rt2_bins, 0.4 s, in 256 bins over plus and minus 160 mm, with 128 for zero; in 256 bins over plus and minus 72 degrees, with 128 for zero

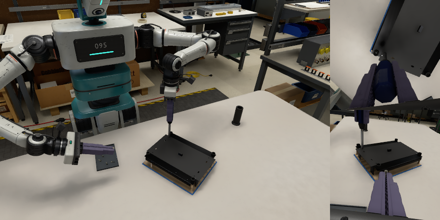R 419 -67 138, 15 93 -35, 99 -17 -1, 2. L 357 225 178, 1 0 -100, 86 -50 1, 29. Base. Camera 1091 -165 782, -74 37 -57, 43 90 2

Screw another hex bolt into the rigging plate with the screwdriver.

0 141 130 140 145 125 127 254 128 128 128 128 128 128 255 128 128 128
